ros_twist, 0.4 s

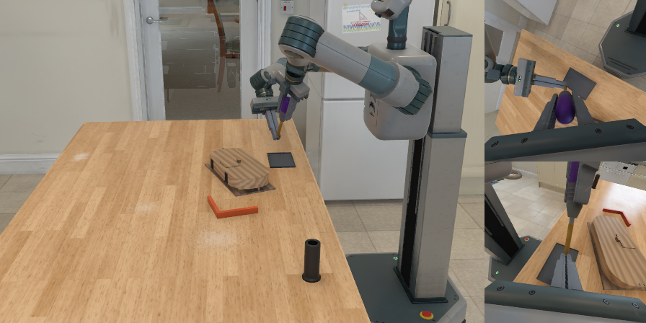R 445 -139 853, -18 72 -67, 97 25 1, 2. L 425 -66 965, 13 -48 -87, -57 68 -46, 34. Base. Camera 646 1947 1562, -3 -93 -36, -100 4 -1

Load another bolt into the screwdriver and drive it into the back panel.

right_twist: {linear: {x: 0.001, y: 0.000, z: 0.001}, angular: {x: 0.00, y: 0.00, z: 0.00}}
right_gripper: {position: 0.003}
left_twist: {linear: {x: -0.004, y: 0.003, z: -0.002}, angular: {x: 0.00, y: 0.00, z: 0.00}}
left_gripper: {position: 0.024}
cmd_vel: {linear: {x: 0.000, y: 0.000}, angular: {z: 0.000}}
